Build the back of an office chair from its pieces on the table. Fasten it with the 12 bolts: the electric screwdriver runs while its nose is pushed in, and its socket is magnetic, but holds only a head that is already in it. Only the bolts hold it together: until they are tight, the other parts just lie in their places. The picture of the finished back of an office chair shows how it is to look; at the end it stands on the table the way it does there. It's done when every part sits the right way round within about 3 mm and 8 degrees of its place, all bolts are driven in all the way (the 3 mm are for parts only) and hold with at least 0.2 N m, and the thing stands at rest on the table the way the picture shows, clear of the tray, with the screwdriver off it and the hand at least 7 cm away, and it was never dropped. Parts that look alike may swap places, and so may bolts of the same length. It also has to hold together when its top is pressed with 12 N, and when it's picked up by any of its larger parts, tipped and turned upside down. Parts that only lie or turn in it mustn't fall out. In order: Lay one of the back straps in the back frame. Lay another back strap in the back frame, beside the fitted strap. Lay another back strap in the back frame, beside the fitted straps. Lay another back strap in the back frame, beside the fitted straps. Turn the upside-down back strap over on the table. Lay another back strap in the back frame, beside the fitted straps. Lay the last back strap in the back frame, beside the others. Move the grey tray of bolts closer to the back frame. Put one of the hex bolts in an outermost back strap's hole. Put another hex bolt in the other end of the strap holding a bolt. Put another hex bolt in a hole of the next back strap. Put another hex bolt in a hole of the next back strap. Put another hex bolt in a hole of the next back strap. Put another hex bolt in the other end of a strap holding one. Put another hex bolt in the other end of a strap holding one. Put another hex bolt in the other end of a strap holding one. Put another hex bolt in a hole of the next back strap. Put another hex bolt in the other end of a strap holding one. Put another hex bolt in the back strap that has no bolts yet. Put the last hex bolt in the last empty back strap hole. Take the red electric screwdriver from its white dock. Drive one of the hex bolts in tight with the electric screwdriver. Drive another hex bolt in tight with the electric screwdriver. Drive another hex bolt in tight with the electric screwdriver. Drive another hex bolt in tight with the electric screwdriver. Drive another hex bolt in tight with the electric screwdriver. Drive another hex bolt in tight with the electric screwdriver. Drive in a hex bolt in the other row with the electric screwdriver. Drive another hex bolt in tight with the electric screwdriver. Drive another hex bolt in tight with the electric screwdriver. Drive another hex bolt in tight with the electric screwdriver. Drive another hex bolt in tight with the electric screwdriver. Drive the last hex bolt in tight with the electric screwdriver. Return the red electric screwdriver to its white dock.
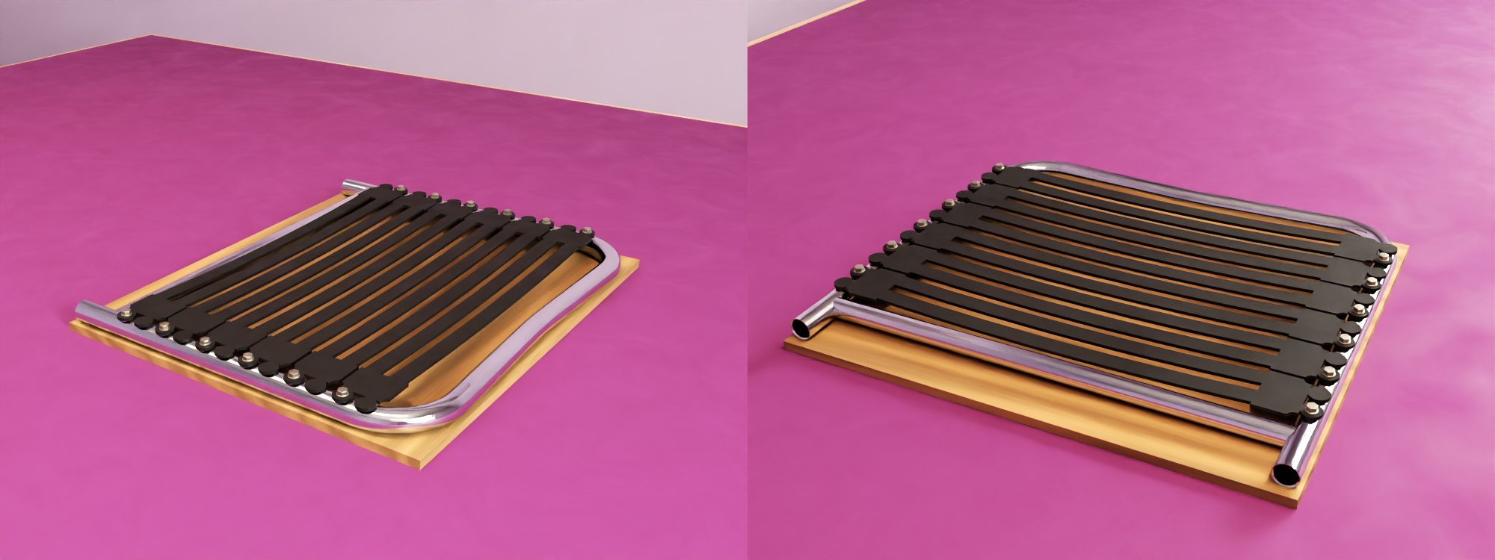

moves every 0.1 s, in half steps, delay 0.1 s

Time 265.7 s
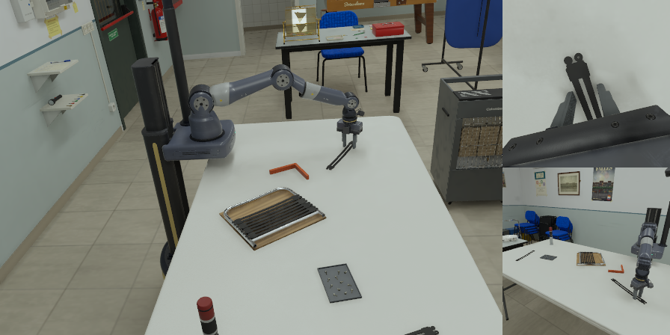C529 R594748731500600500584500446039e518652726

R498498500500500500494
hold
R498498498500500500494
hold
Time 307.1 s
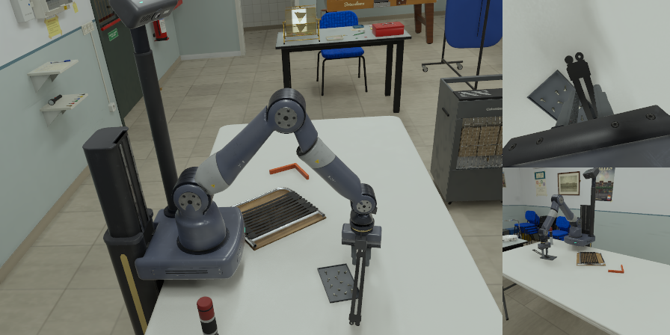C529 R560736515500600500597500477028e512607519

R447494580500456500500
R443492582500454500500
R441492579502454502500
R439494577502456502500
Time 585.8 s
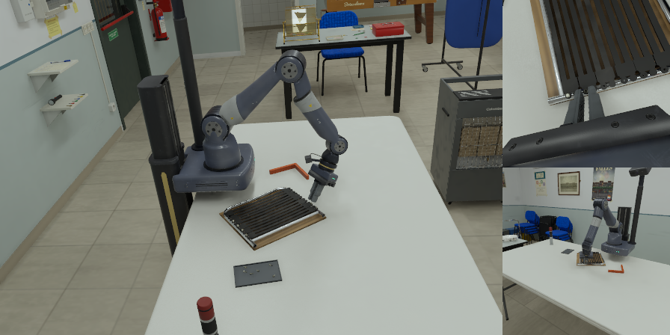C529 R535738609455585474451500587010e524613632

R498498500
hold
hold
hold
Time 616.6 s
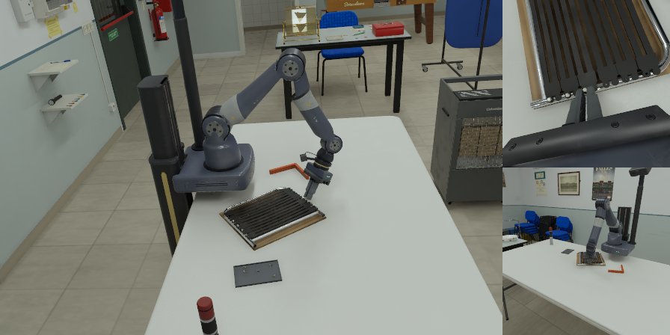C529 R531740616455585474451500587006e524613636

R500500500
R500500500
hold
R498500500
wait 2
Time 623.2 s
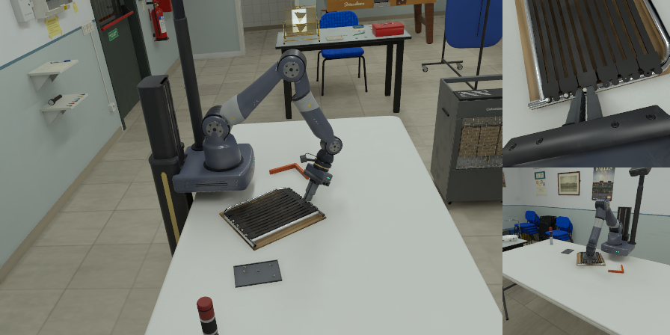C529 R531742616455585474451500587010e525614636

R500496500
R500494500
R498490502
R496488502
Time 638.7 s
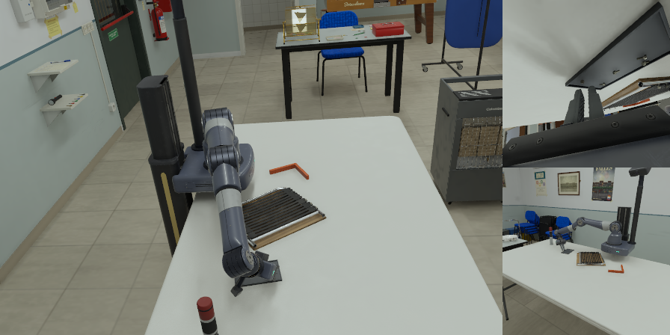C529 R493741518537571560415499552010e462661557

R504508506500496500500
R502508506
R500508504
R502508504
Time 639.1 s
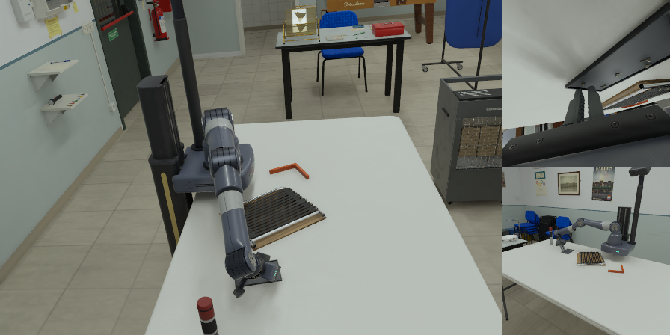C529 R494743518535571561414499550010e463663557

R502506502
R500504502
R498504502
hold
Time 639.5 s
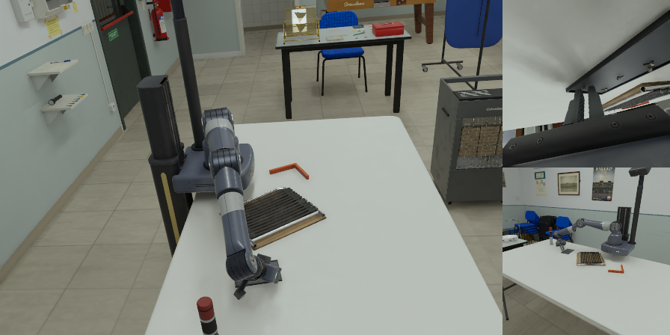C529 R494744519535571561414499550010e463664557

R500502502
R500500500
R500500500
R500500502
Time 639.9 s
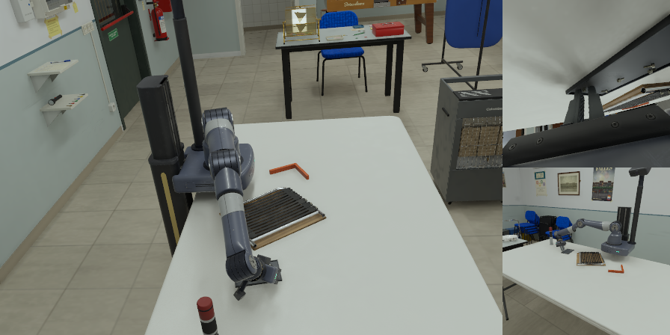C529 R494745519535571561414499550010e463665557

hold
hold
R502500502500500500490
hold
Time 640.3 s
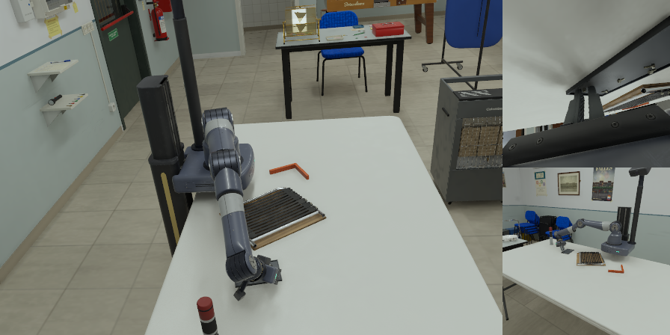C529 R494745519535571561414499550010e463665557

R500500502
hold
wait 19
R500498502
R500496502
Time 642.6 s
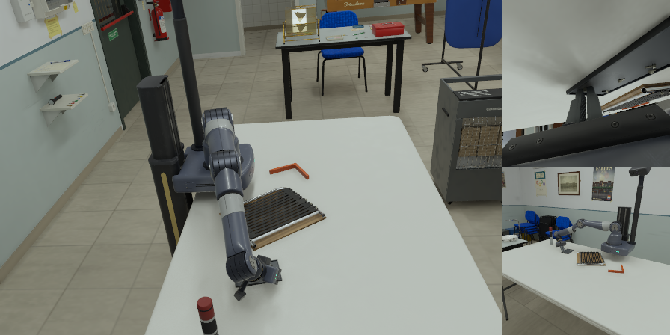C529 R494745519535570562414499550006e463665557

R500492502
R500484502
R500480506
R503478516504502506500
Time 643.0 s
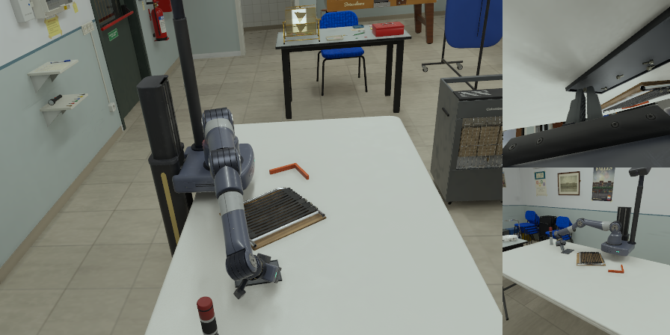C529 R494743519535571561414499550006e463663557

R507478530509506516500
R514476549511512532500
R519472569512516544500
R522470583510514552500
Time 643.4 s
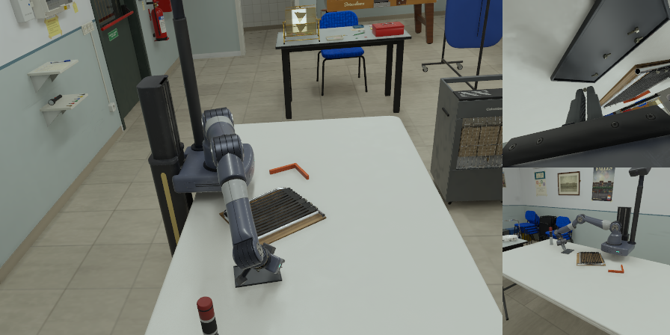C529 R497738527527572564419481556006e466653559

R520470589508514554500
R520480595504512554500
R520492593500508550500
R522498593496506548500
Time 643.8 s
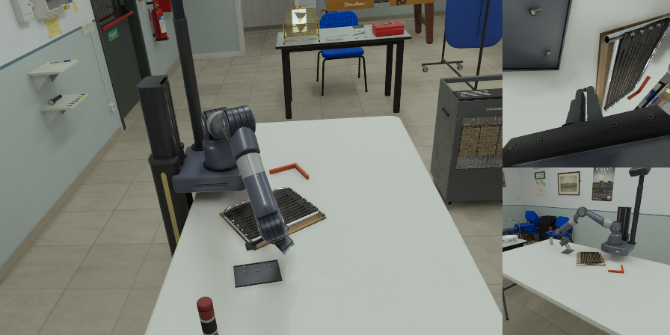C529 R501734547505575566439450562006e477634566

R522498593490502548500
R520498593486500545500
R520496591482498541500
R520496587478494537500
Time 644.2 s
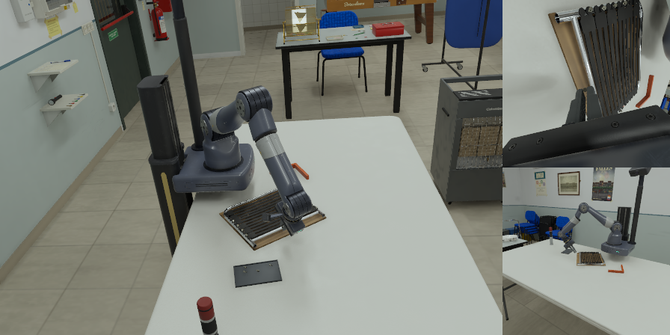C529 R506734567478578559461438568006e490623577

R522498585473492535500
R522502585471490531500
R522504585469488525500
R524502585465486520500
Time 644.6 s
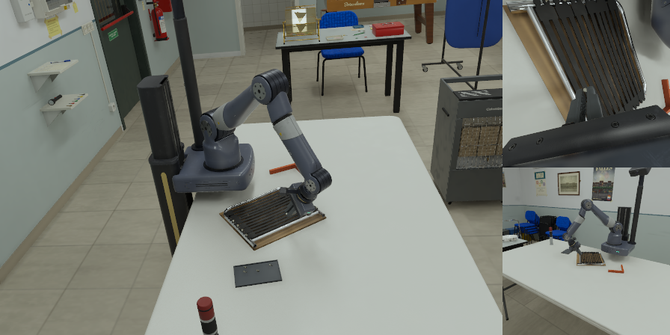C529 R511734586455580540471444578006e503616592

R526498585463484514500
R528502585462482510500
R528506585462482504500
R531508579462482496500
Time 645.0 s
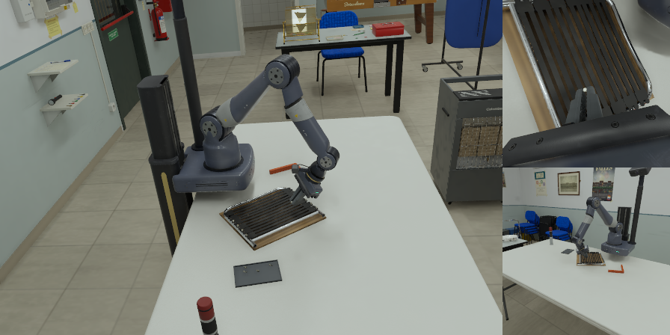C529 R517734604443582509464466587006e515611613

R533510571464484490500
R531512565467486487500
R524514553475490487500
R514514535484494489500
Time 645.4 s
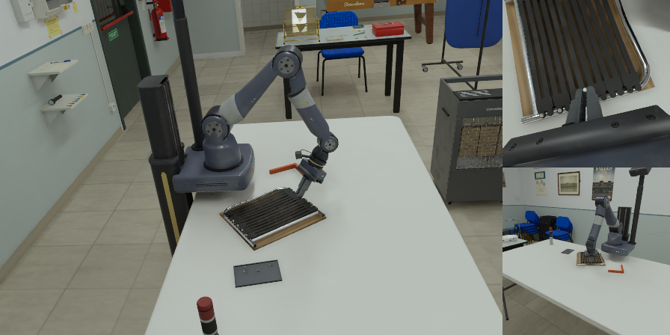C529 R524737620450584480452492588006e521609634

R507510522490498492500
R500504510
hold
hold
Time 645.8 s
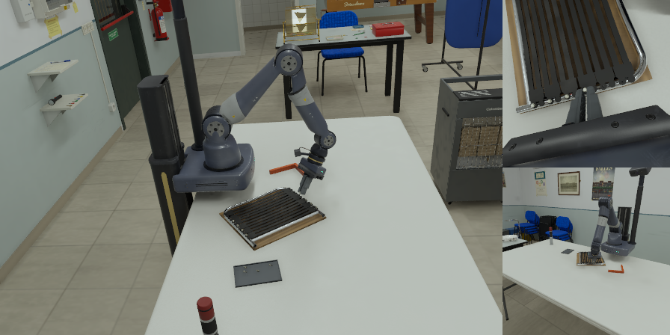C529 R526739624454585474451500587006e523610642

hold
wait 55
R500502498
R500504498
R500504498
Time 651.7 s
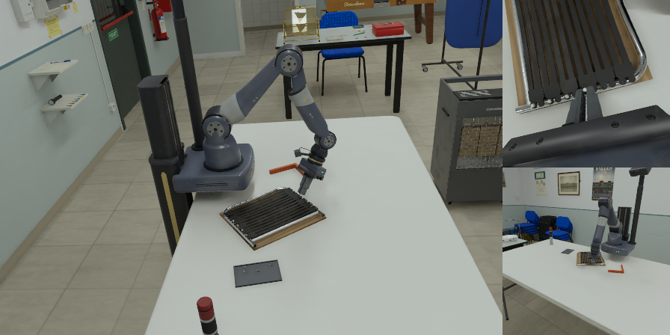C529 R526739624454585474451500587006e523610641

R502504498
R502504498
R500504500
R500504500
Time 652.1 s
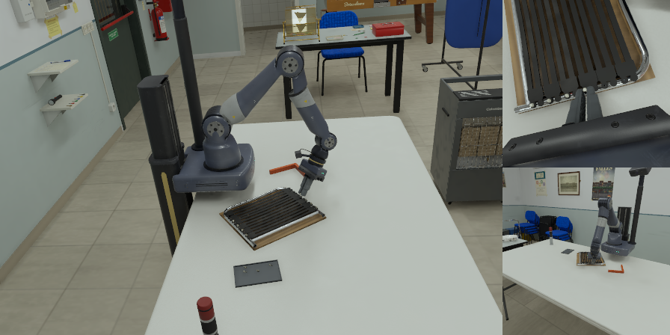C529 R526740623454585474451500587006e524611641

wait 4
R498500500
hold
hold
hold
R498500498
hold
R500500500
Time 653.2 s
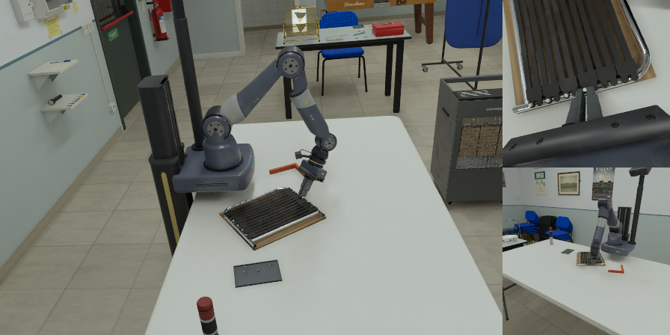C529 R526741623454585474451500587006e524612641

hold
R498500500
hold
hold
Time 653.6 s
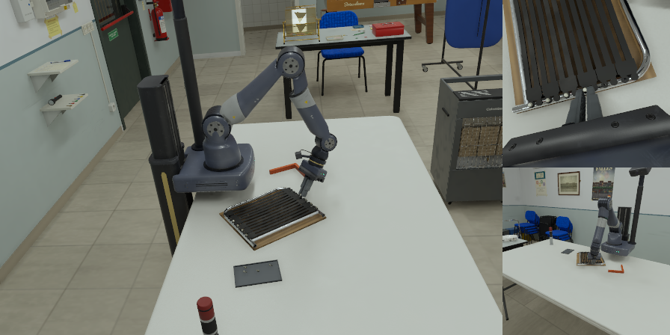C529 R526741623454585474451500587006e524612641

hold
hold
hold
R500500498
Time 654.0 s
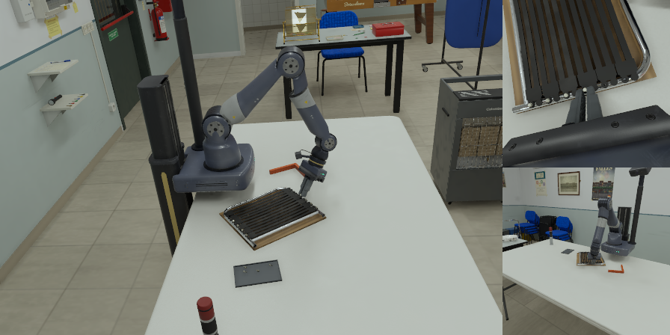C529 R526741623454585474451500587006e524612641

hold
R500500498
hold
R498502498
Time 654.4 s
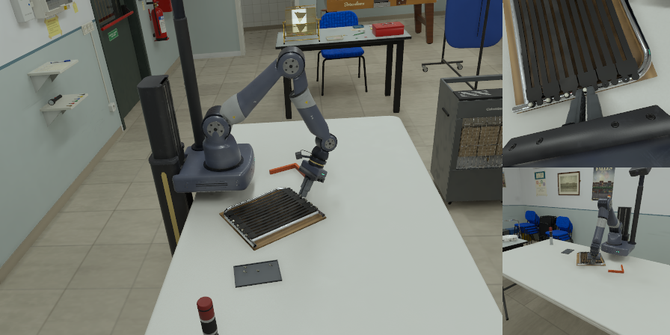C529 R527741623454585474451500587006e524612641

hold
R498500500
hold
hold
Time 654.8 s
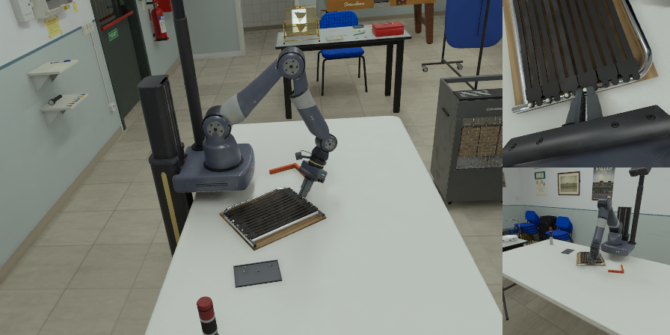C529 R526742623454585474451500587006e524612641

hold
hold
hold
hold
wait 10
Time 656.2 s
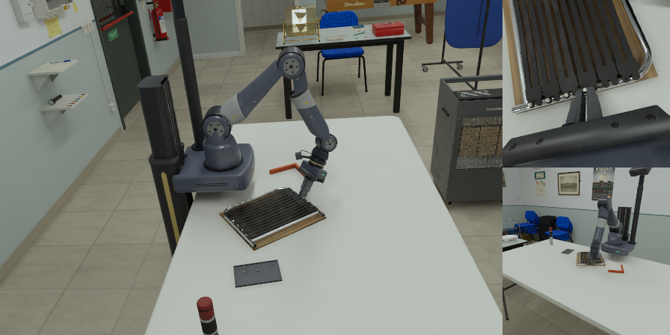C529 R526742623454585474451500587006e524612641

hold
R498496498
R498496498500500500514
R500498500500500500504
R500498500
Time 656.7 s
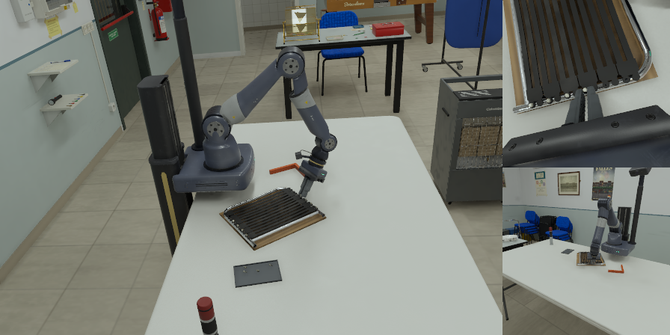C529 R526741623454585474451500587012e524612641

R498496500
R498492500
R498490500
R498488502
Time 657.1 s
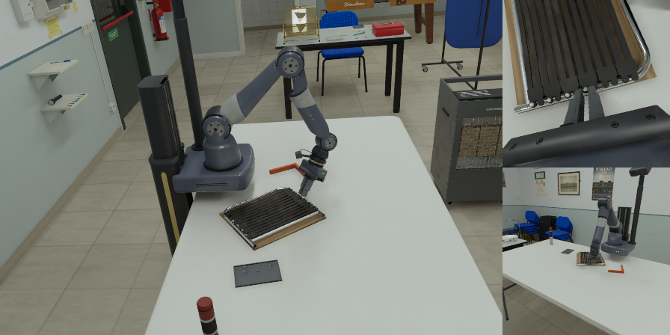C529 R526740623454585474451500587010e524611641

R498490502
R496492502
hold
hold
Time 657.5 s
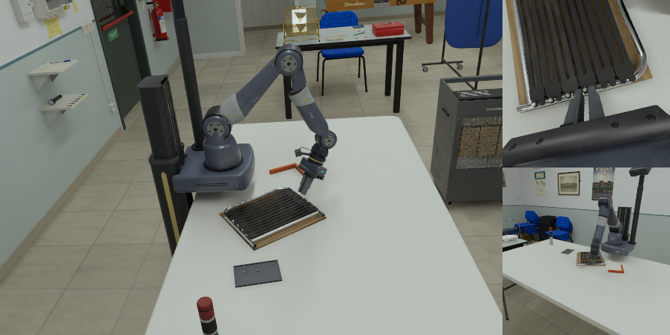C529 R526738624454585474451500587010e523610641

hold
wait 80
R496494494498506498500
R491484484494516496500
R485478471486532497500
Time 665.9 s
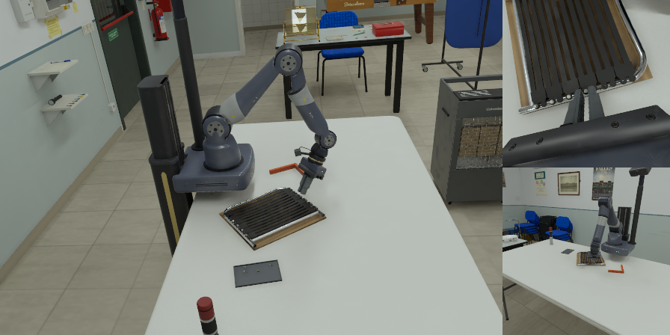C529 R526738623454585475454501589010e522609641

R476482461478552499500
R472486451472566499500
R470488443470572501500
R469490441468572503500
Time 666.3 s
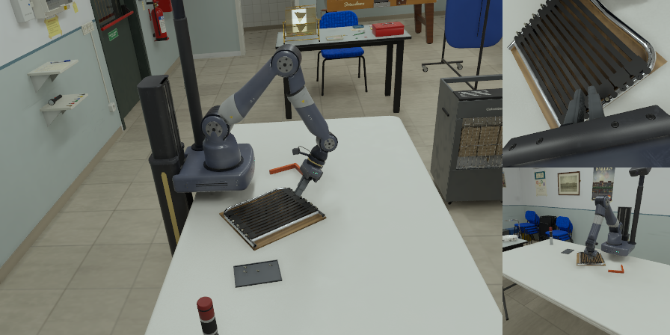C529 R520734614446582481494519598010e520608634

R469492441468570503500
R467494441466570503500
R465496439466570507500
R465496437464572510500
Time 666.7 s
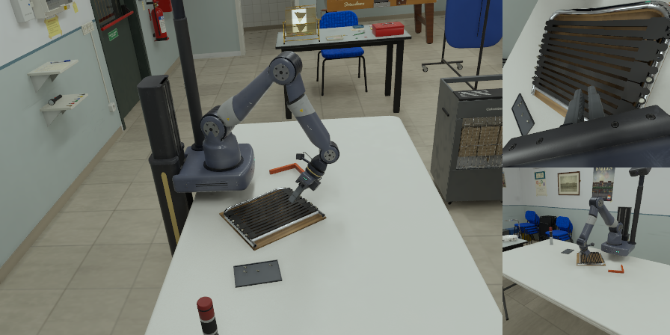C529 R514732601436577494543542580010e518611620

R467498437464570510500
R467498439464570510500
R471496441464568512500
R471496439463568514500
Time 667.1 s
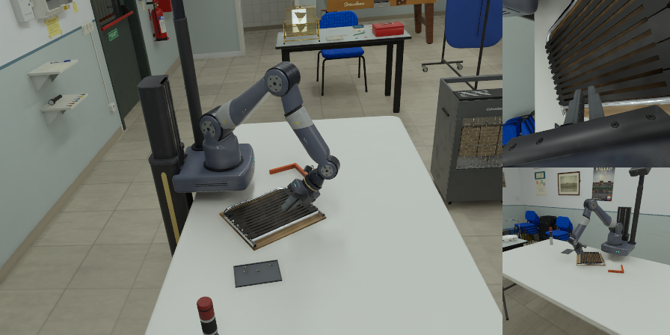C529 R507732587432572510571562534010e514615606

R473498435463568516500
R471498435463566516500
R469500431461566518500
R467500431461568520500
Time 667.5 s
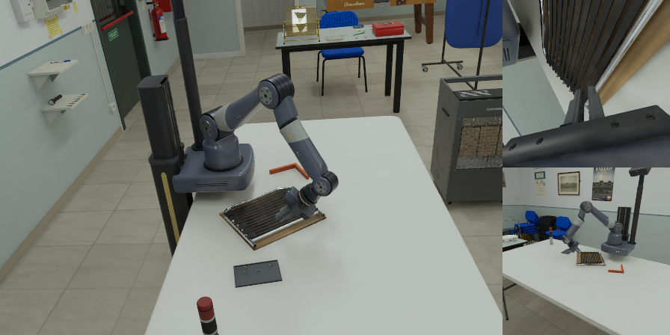C529 R501732573433569526565572477010e508620593

R469502433461566522500
R469502433461566524500
R471502433461566526500
R471504431461566526500
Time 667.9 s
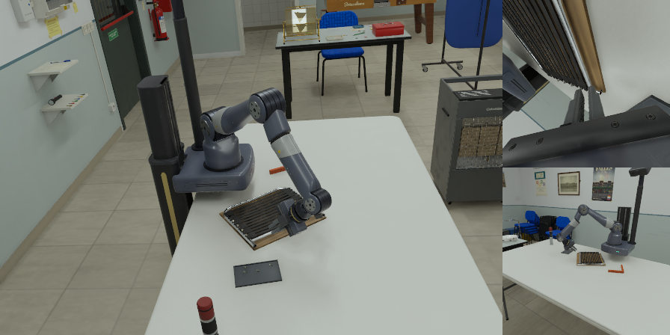C529 R494732558438568539529566431010e500627581

R471508433461564528500
R469510431463564530500
R471512431463564530500
R471516431461566532500
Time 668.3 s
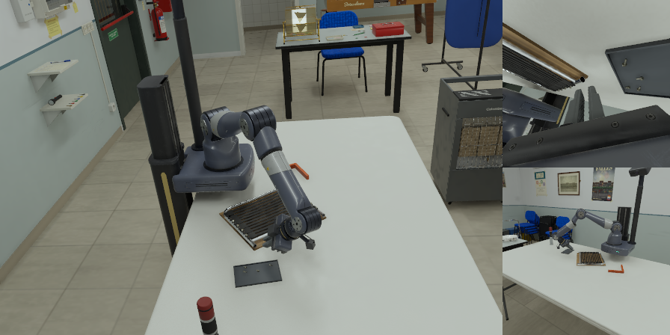C529 R488734542446568549476544413010e492637571

R471522435463566534500
R476522449469556529500
R484520461473548527500
R491514472479534519500
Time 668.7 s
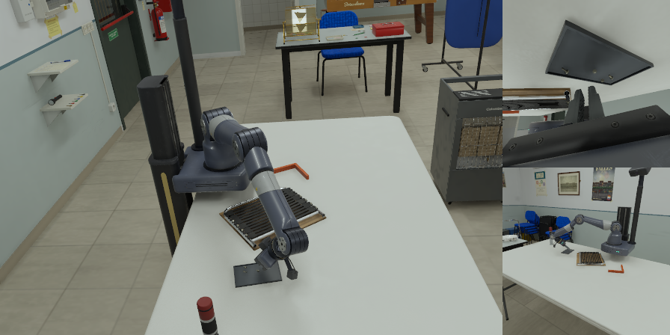C529 R483739529454569555432512428010e484652564

R491512482487522513500
R494506492494512506500
R498504498
hold
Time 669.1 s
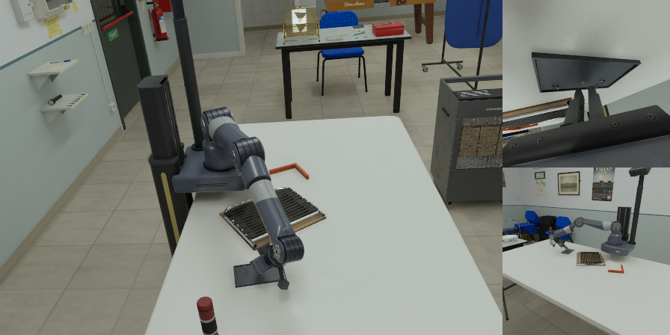C529 R481741525457570556421500439010e482659562

R500498502
hold
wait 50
R498502504498498500500
R496506506498494500500
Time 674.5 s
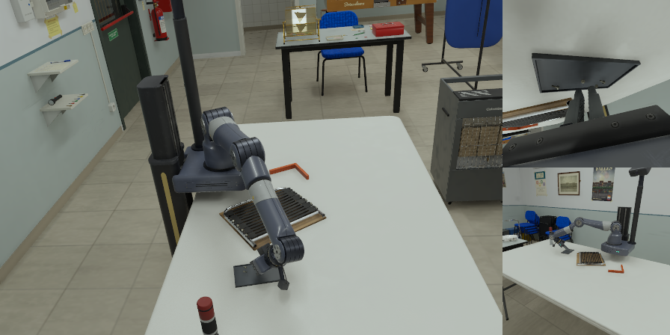C529 R481741525456570556421500439010e482659562

R496508506
R498508504
R498508502
R498506502
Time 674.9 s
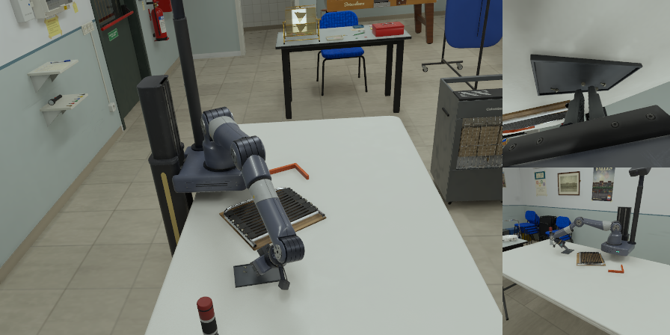C529 R481743526455571555423499437010e482658562

R498504502
R500504502
R500504502
R500504502
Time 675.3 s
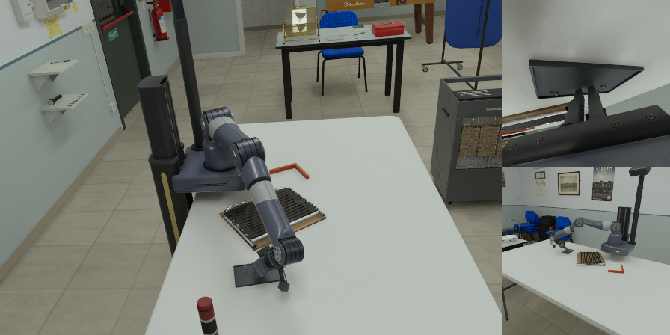C529 R480744526455571555423499437010e482659562

hold
R498502502
hold
R500500502
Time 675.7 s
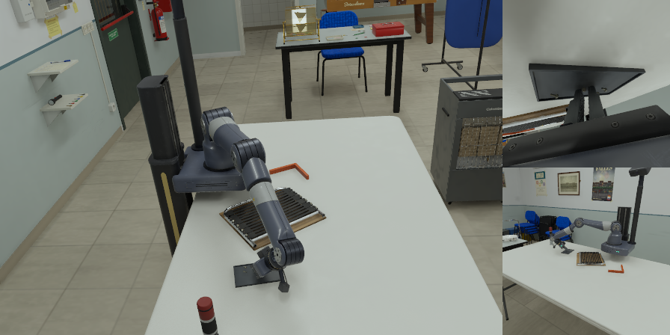C529 R480745526455571555422499437010e482660562

R500500502500500500490
hold
hold
hold
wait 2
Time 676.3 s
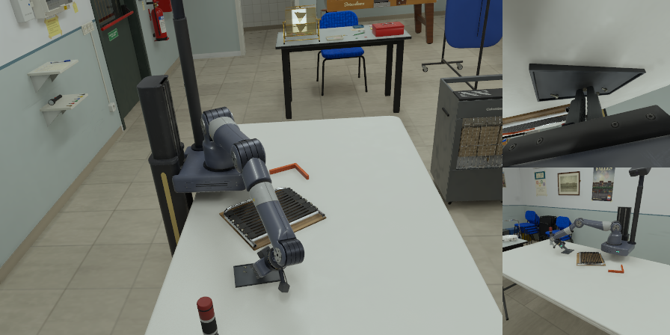C529 R480745526455570555423500437007e482660562

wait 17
R500498502
R500496502
R502490502
R500482500
R498478504502498496500
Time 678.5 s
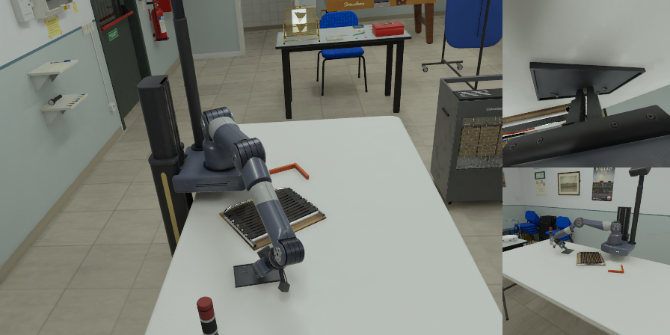C529 R481745526455571555423500437006e482659562

R495478514506494490500
R491478526511488480500
R488478539519480465500
R484476549522474451500
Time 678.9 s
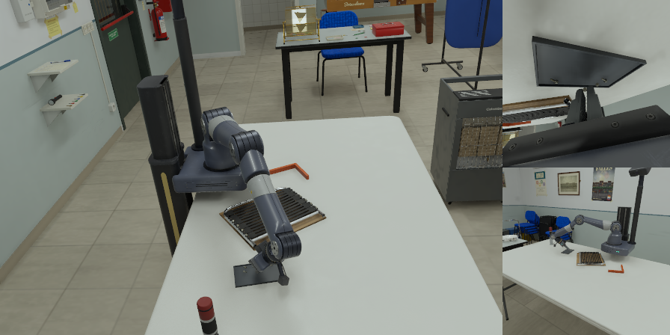C529 R480740529458572556426509433006e481651563

R480474557520472445500
R479474563516472443500
R477476569513472439500
R475482571509474440500
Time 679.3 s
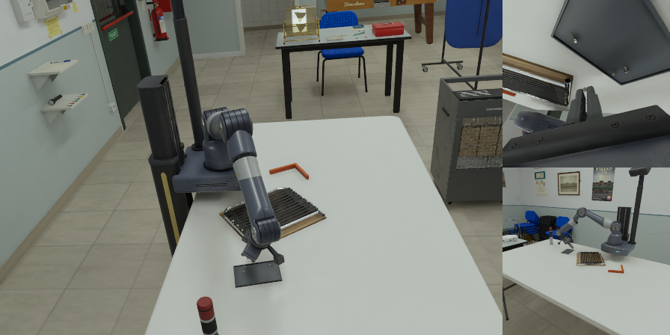C529 R476735541475576560453544424006e473633566

R473490573505476438500
R471498575499478438500
R471500577493478438500
R473502581487480440500
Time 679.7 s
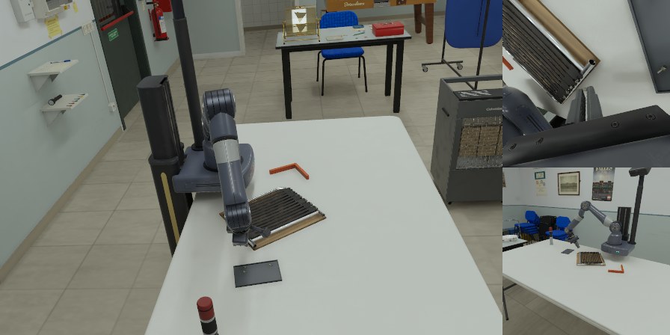C529 R470733557501580560493560420006e462618571

R473504579482482447500
R473506577476484451500
R471506579472486455500
R467508579468486461500
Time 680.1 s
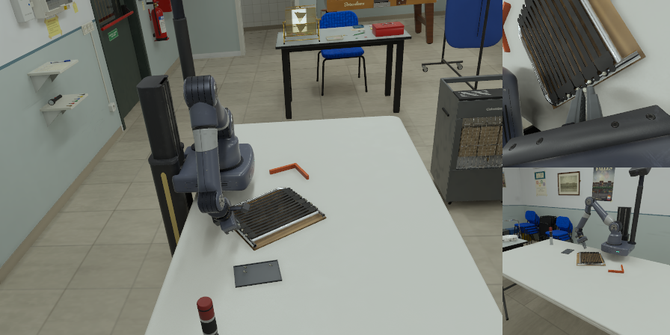C529 R464734574528581551527544415006e449609577

R465508576465486467500
R469510565465488477500
R474514553469486487500
R482516537478488493500
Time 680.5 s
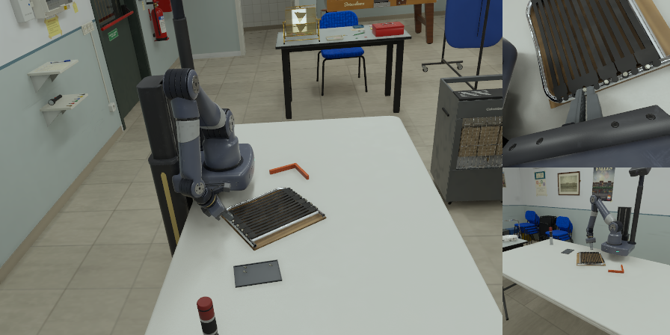C529 R457736590544583533543513411006e434604583

R489514522486490497500
R495508512492494498500
hold
hold
